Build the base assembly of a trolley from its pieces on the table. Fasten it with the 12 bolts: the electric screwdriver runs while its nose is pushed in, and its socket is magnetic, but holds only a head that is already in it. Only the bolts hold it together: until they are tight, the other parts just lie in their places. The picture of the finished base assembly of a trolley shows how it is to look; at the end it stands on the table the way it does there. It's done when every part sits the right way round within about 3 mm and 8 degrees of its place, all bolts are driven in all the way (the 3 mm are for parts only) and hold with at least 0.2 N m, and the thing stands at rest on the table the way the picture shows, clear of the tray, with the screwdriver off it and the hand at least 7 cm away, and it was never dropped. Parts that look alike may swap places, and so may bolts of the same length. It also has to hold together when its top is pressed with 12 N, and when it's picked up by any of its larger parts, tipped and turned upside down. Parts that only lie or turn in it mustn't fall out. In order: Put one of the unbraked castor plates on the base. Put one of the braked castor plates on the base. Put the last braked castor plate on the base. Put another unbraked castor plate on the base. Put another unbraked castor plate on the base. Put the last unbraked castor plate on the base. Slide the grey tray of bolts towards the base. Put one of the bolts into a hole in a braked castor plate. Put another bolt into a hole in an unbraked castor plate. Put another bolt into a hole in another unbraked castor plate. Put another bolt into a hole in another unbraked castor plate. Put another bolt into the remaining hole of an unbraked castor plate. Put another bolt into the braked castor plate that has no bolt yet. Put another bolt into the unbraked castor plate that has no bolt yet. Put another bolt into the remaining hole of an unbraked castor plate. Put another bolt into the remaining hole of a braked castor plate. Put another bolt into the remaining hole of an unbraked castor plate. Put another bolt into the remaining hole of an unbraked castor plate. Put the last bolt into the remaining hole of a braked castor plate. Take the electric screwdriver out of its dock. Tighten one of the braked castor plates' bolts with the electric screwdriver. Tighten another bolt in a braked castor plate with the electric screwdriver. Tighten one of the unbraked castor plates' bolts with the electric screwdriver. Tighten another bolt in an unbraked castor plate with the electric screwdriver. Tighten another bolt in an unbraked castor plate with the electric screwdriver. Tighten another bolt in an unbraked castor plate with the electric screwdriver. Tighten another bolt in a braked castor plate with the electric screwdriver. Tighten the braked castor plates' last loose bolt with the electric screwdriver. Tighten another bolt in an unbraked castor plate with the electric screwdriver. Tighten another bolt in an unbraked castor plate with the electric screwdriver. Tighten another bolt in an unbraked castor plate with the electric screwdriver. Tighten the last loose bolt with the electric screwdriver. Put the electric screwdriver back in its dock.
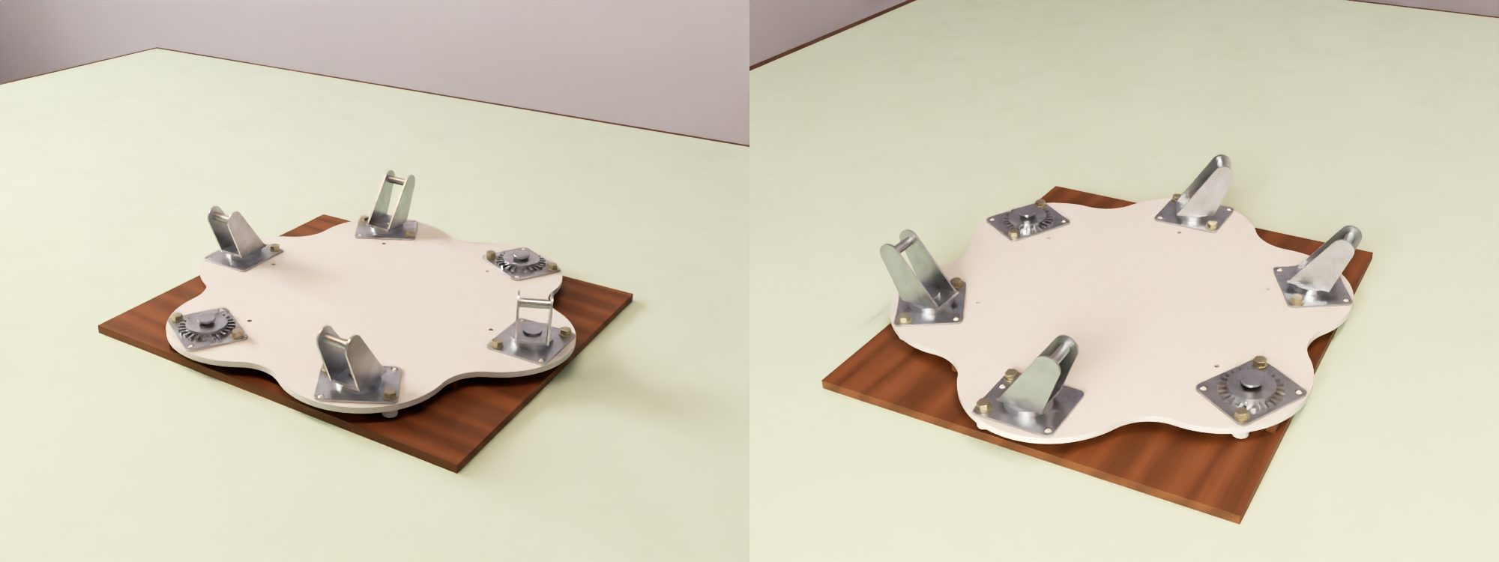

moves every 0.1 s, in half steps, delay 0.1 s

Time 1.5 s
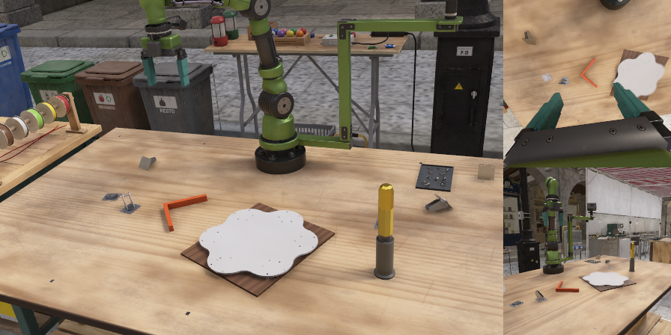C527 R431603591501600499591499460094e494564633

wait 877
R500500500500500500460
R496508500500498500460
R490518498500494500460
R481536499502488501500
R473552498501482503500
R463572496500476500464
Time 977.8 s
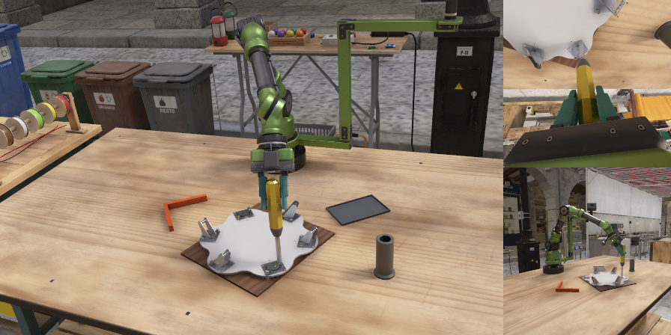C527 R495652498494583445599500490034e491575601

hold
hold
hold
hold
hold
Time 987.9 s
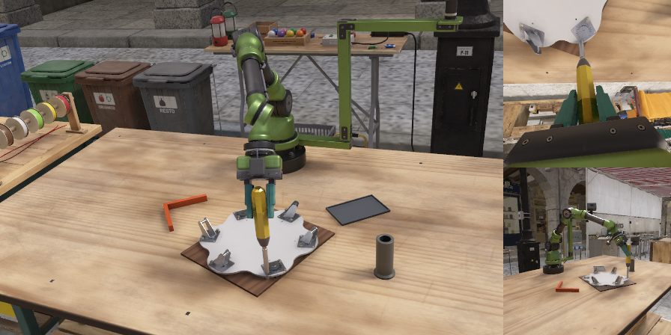C527 R487651488493583445599500487034e488580594

R499510502
hold
R498512499
hold
hold
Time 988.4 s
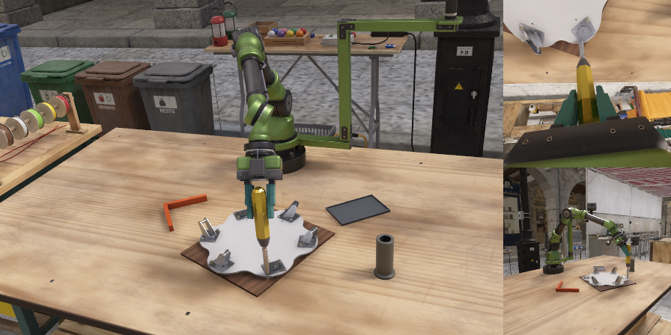C527 R487651488493583445599500487034e488580594

hold
R500510500
R500512500
hold
hold
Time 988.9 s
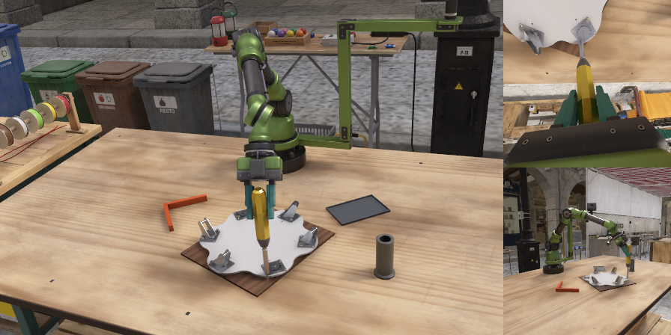C527 R487651488492583445599500487034e488580594

hold
hold
R498512499
hold
hold
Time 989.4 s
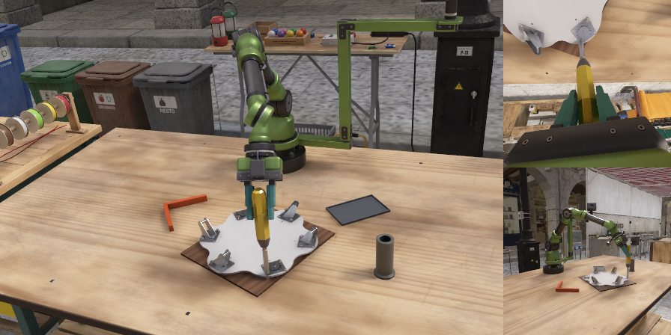C527 R487652487493583444599500487034e488581593

hold
R499512502
hold
hold
hold
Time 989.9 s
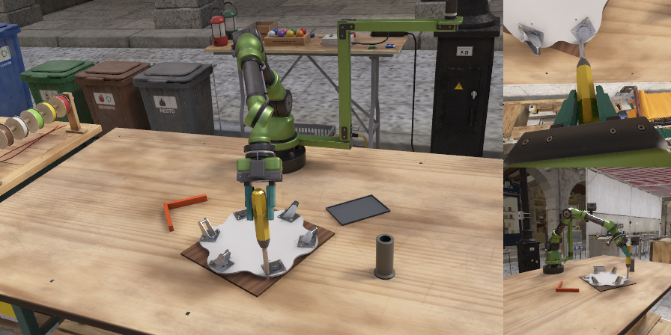C527 R487652488493583444599500487034e488580594

hold
hold
R500512500
hold
hold
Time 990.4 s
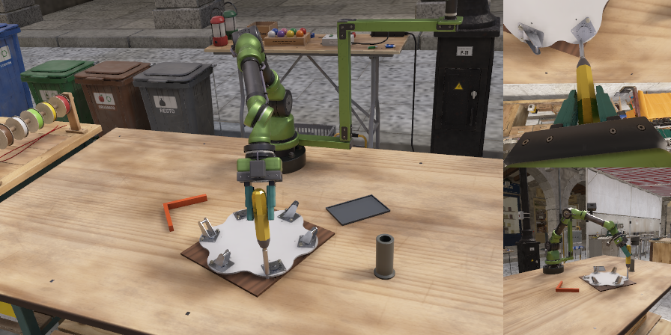C527 R487652487493583444599500487034e488581593

hold
hold
R499512502
hold
hold
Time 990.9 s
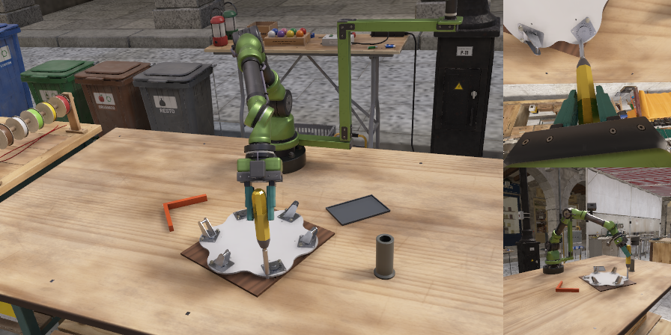C527 R487652488493583444599500487034e488580594

hold
hold
hold
hold
hold
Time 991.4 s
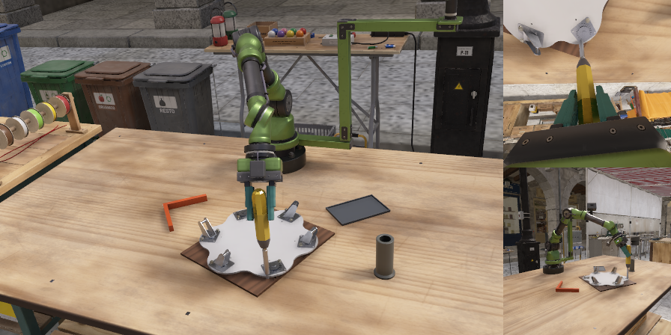C527 R487652488493583444599500487034e488580594

hold
hold
hold
hold
hold
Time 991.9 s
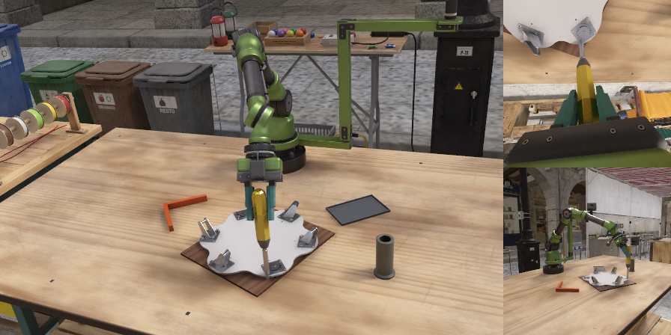C527 R487652488493583444599500487034e488580594

hold
hold
hold
hold
hold
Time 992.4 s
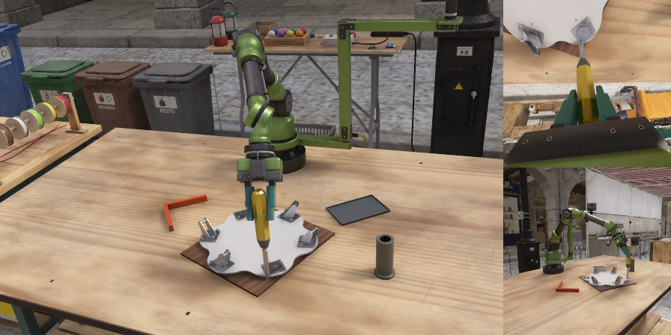C527 R487652488493583444599500487034e488580594

hold
hold
hold
hold
hold
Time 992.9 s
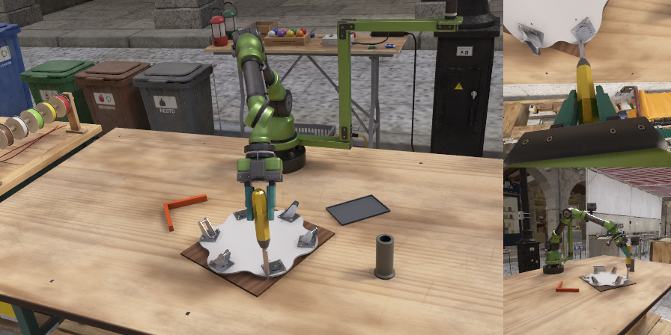C527 R487652488493583444599500487034e488580594

hold
hold
hold
hold
hold
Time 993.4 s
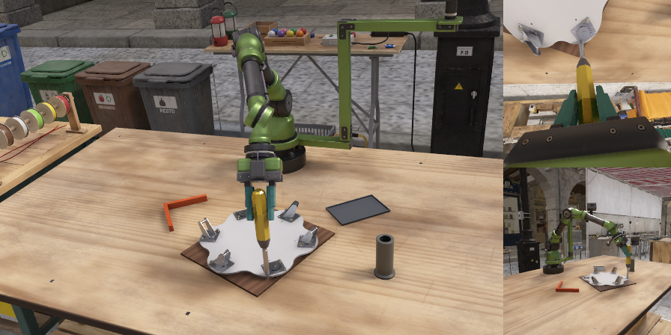C527 R487652488493583444599500487034e488580594

hold
hold
hold
hold
hold
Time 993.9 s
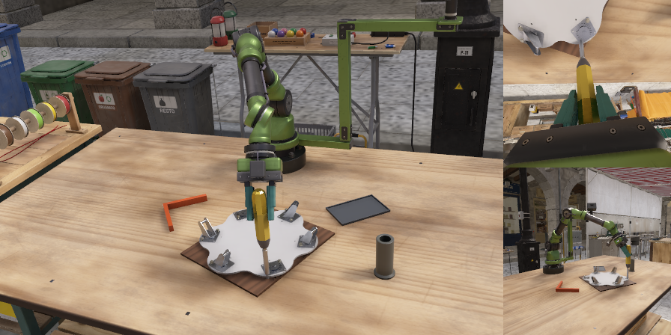C527 R487652488493583444599500487034e488580594

hold
hold
hold
hold
hold
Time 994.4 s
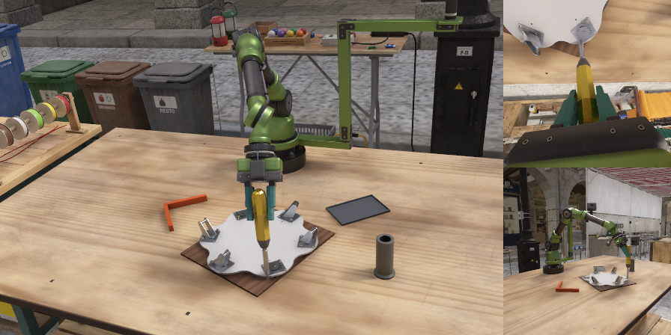C527 R487652488493583444599500487034e488580594

hold
hold
hold
hold
hold
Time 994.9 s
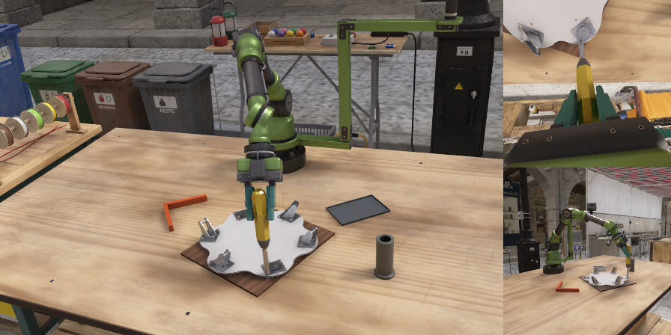C527 R487652488493583444599500487034e488580594

hold
hold
hold
hold
hold
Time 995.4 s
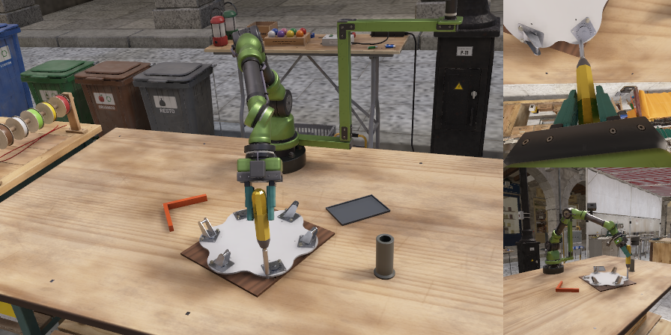C527 R487652488493583444599500487034e488580594

hold
hold
hold
hold
hold
